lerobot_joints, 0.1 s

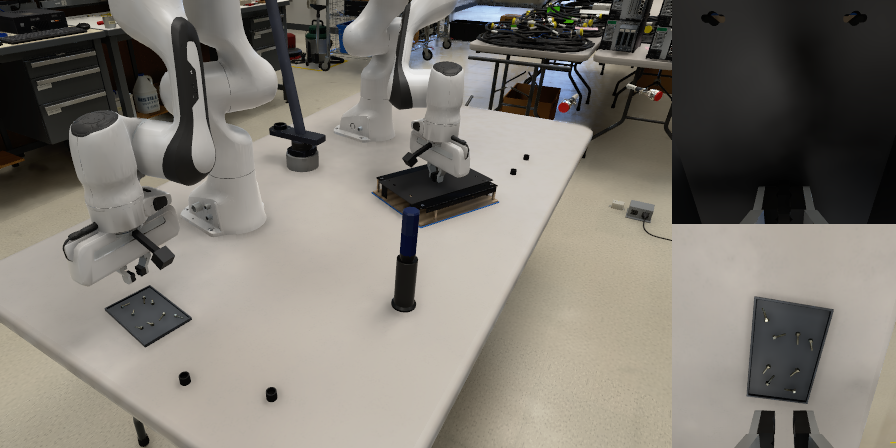R joints -25 2 -48 161 6 17 -79, 155 -717 858, 0 0 -100, 0 -100 0, 13. L joints 22 23 18 135 -19 24 -62, 431 16 826, 0 0 -100, -88 47 0, 8. Camera 842 -1113 1375, -47 72 -51, 84 54 -1
{"right_j1.pos": -25.2, "right_j2.pos": 2.3, "right_j3.pos": -48.4, "right_j4.pos": 161.4, "right_j5.pos": 5.6, "right_j6.pos": 17.2, "right_j7.pos": -79.1, "right_grip.pos": 17, "left_j1.pos": 22.2, "left_j2.pos": 23.3, "left_j3.pos": 18.4, "left_j4.pos": 134.9, "left_j5.pos": -18.5, "left_j6.pos": 24.3, "left_j7.pos": -61.8, "left_grip.pos": 10}

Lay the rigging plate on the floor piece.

{"right_j1.pos": -25.1, "right_j2.pos": 2.3, "right_j3.pos": -48.5, "right_j4.pos": 161.4, "right_j5.pos": 5.3, "right_j6.pos": 17.1, "right_j7.pos": -78.9, "right_grip.pos": 17, "left_j1.pos": 22.3, "left_j2.pos": 23.4, "left_j3.pos": 18.3, "left_j4.pos": 134.8, "left_j5.pos": -18.7, "left_j6.pos": 24.2, "left_j7.pos": -61.6, "left_grip.pos": 28}
